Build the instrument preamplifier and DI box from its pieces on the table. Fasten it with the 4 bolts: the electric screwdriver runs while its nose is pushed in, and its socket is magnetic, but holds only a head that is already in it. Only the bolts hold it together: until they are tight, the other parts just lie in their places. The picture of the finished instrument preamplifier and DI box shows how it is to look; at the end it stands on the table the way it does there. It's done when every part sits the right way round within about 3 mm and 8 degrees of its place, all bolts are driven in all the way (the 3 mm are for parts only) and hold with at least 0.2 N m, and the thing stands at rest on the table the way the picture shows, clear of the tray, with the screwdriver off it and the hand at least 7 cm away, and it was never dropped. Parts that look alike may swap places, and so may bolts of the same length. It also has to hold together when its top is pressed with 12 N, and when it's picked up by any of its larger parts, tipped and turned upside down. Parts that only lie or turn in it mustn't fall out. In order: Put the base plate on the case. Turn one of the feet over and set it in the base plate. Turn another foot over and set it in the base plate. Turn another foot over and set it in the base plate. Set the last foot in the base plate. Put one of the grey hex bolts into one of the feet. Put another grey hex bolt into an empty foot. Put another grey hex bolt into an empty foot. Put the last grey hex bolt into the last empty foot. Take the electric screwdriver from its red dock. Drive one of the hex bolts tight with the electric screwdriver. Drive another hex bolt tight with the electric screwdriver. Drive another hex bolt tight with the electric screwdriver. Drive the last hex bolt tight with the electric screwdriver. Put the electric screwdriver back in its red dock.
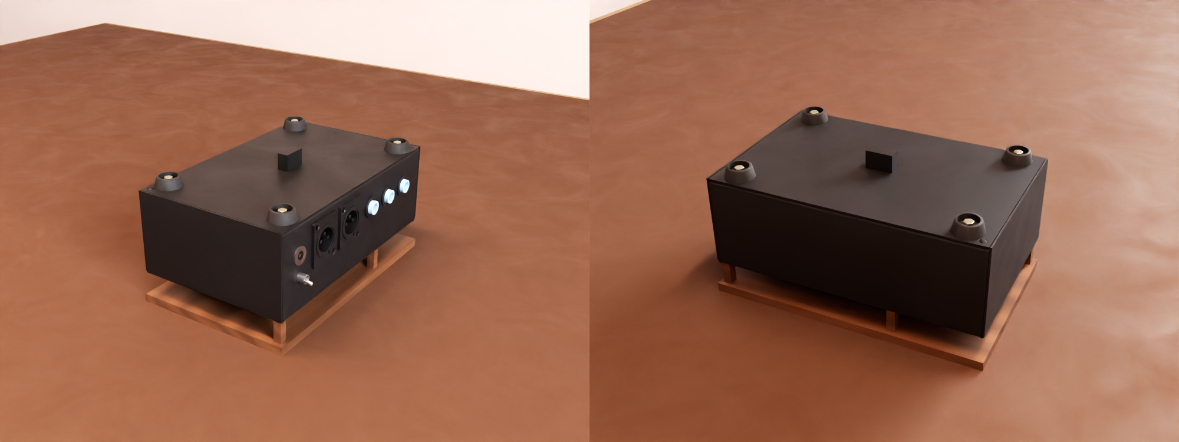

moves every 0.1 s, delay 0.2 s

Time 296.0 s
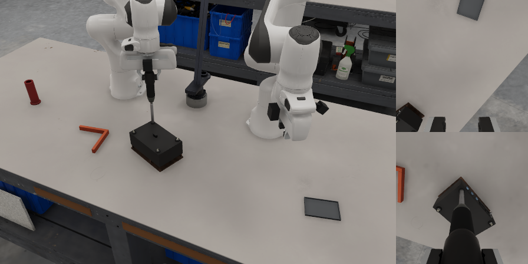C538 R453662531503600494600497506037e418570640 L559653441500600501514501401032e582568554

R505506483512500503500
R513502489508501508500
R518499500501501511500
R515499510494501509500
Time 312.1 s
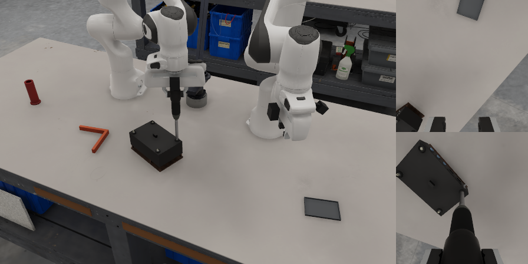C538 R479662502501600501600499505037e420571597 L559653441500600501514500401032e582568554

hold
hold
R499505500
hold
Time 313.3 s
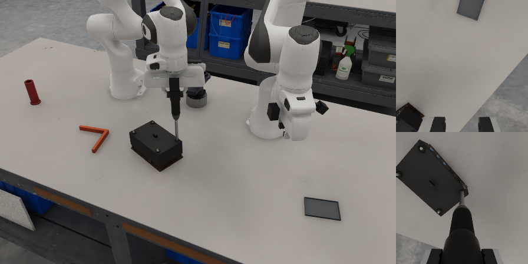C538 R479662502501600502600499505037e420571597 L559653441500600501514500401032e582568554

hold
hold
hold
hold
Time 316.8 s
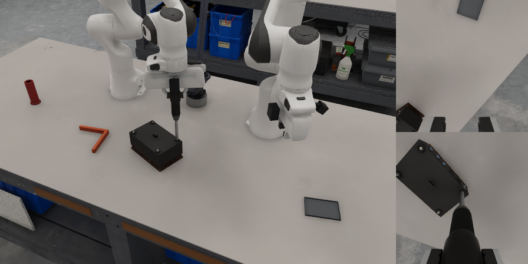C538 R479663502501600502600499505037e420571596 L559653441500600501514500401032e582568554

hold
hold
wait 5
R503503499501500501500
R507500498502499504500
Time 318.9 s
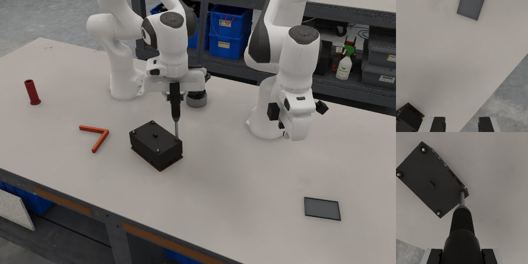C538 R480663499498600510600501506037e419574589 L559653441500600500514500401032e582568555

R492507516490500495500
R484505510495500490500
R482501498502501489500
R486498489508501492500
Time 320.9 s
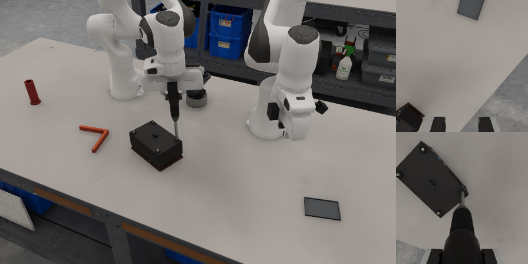C538 R479663499500600509600499506037e419573591 L559653441500600500514500401032e582568555

R498502518489500498500
R489499516492501493500
R483500505498501490500
R483505495505500490500
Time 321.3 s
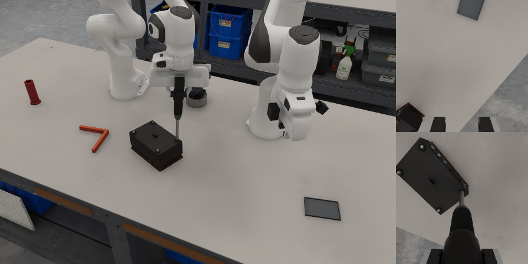C538 R481663504497600496600503507037e421571597 L559653441500600501514501401032e582568554

R490507485510500494500
R500505482512500501500 L500500500
R511502486510501507500
R518499493504501511500
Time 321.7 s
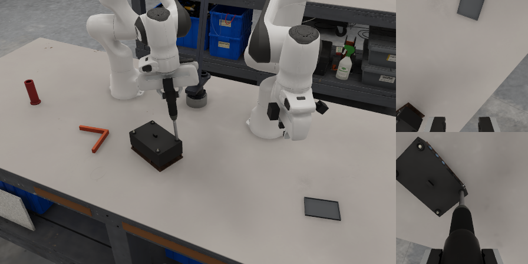C538 R476663501508600503599491508037e419570600 L559653441500600500514500401032e582568555

R517501505497500510500
R512506515491499507500
R502506518489499500500
R492505517491500495500 L500500500
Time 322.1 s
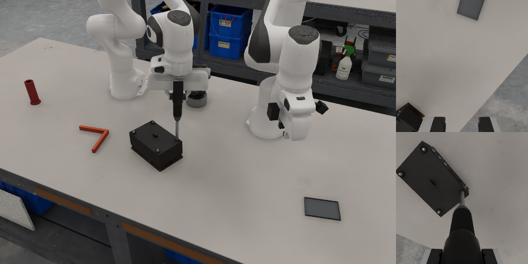C538 R482663500495600506600504506037e421574590 L559653441500600500514500401032e582568555

R484501508497501490500
R482497498503501489500
R488496488509502492500
R497497482512501498500
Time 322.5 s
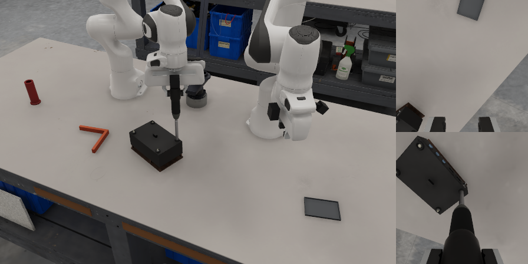C538 R478663505504600495600496508037e420570603 L559653441500600501514501401032e582568554

R503497486509500502500
R504497495503500502500
R505496503498500503500
R506495505496500503500
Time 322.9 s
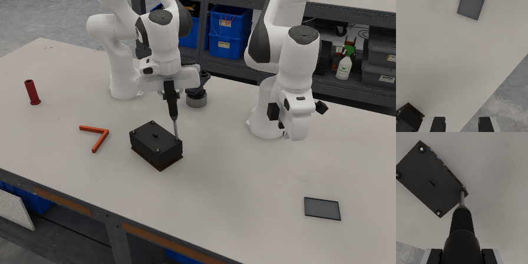C538 R476662500507599508600493505037e419572595 L559653441500600501513500401032e582568555

R505494504497500503500
R504495503497500502500
R503497503
hold
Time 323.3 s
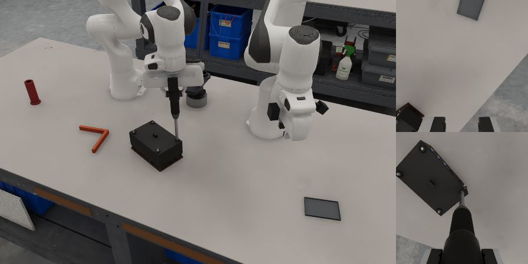C538 R479661501502600504600498506037e420571596 L559653441500600501514500401032e582568555

hold
hold
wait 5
R500499500500500501500
hold
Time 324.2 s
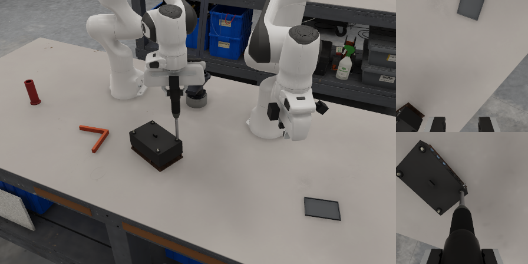C538 R479661502502600502600498506037e420571597 L559653441500600501514500401032e582568555

hold
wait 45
R500495500
R500489500
R497484497500504500500
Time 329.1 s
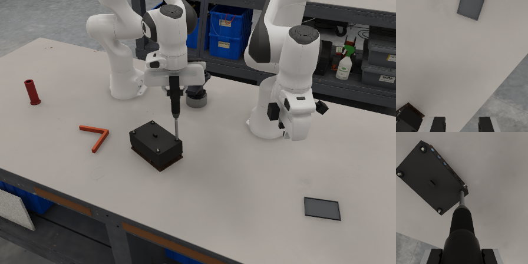C538 R479661502501600502600499506037e420571597 L559653441500600501514500401032e582568555

R492483493500511500500
R487486488500519500500
R484492484500526500500
R482498482500529500500
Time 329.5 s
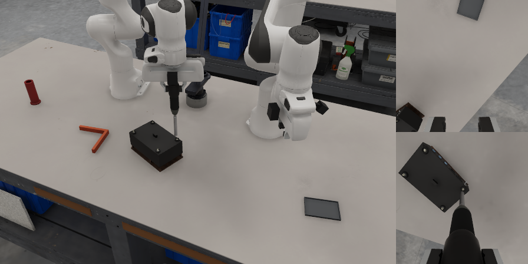C538 R478655501501600502600499498037e420570599 L559653441500600501514500401032e582568555

R480500481500530500500
R480499481500529500500
R482499482500528500500
R485499485500524500500
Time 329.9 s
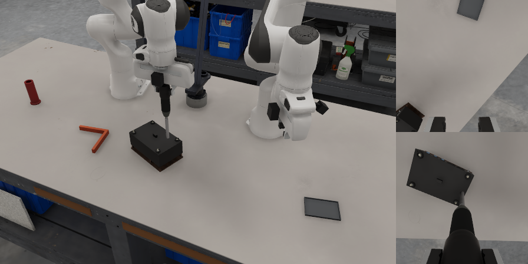C538 R471654493502600502591499458037e418571596 L559653441500600500514500401032e582568555

R488499489500518500500
R492498492499513500500
R495499494499509500500
R496500496500506500500
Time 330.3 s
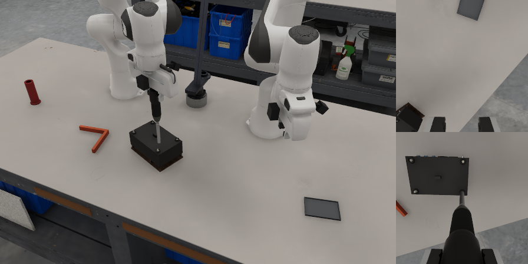C538 R464654487503600501570499428037e417572592 L559653441500600500514500401032e582568555

R497499498500504500500
R498499499
R500499500500501500500
hold
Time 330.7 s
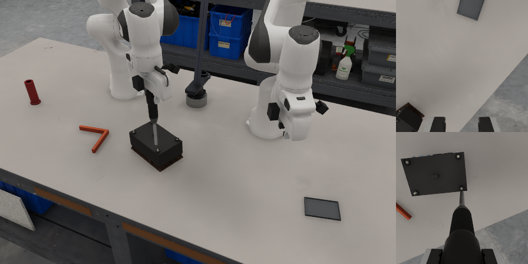C538 R462654485503600501562498421037e417572591 L559653441500600501514500401032e582568555

hold
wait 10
R501500500
R503503502
R504507503
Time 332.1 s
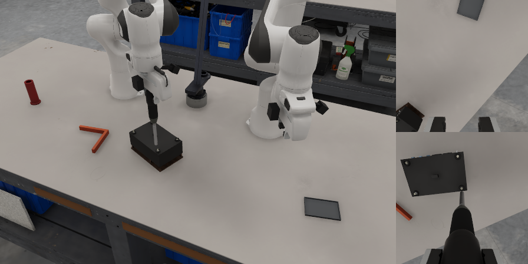C538 R462654485503600501561498421037e417572591 L559653441500600501514500401032e582568555

R503509502
R501509500
R500508500
R499507500
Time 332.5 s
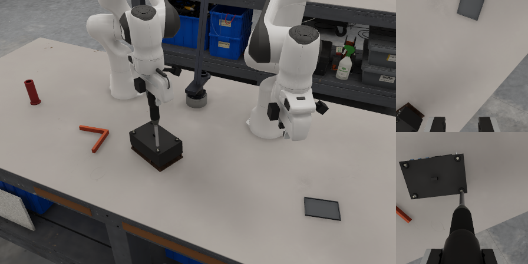C538 R463656486503600501561499421037e417573591 L559653441500600501514500401032e582568555

R499505500
R500503500
R500502500
R500501501
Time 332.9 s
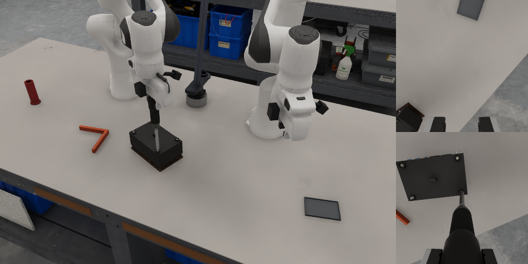C538 R463660486503600501561499421037e417573590 L559653441500600501514500401032e582568555

R499500502
R498500502500497500500
R498500502500490500500
R498500502500484500500
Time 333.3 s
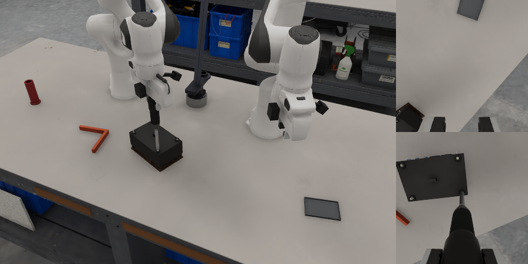C538 R463661486503600500561498421037e417573590 L559653441500600501514500401032e582568555

R499500501501482500500
R500500500501482501500
R500500500501482501500
R500500500501482500500
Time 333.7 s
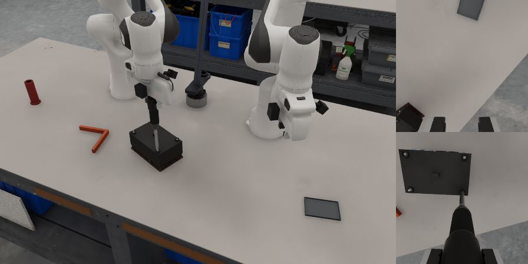C538 R462661487504600500576497435037e417573591 L559653441500600501514500401032e582568555

R500500500501482500500
R500499500501482501500
R500499500501482501500
R499499500501482500500
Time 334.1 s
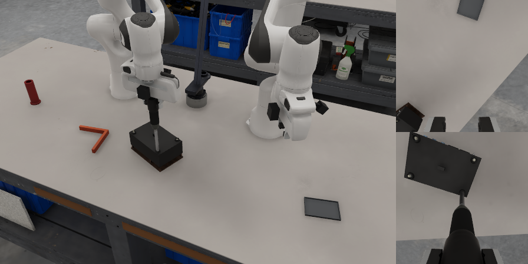C538 R462661487503600501591498458037e417573590 L559653441500600501514500401032e582568555

R500499500500482500500
R500499500500482500500
R500499499501482501500
R501499499501485501500
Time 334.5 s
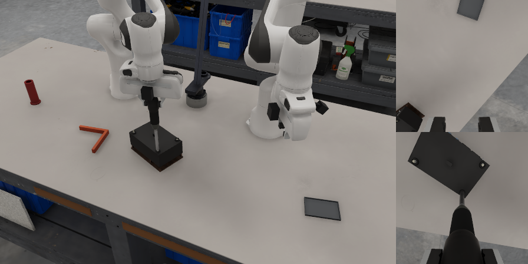C538 R462661486502600502599498485037e417573590 L559653441500600501514500401032e582568555

R502499499501492500500
R501499499500498500500
R501499499
R501500500
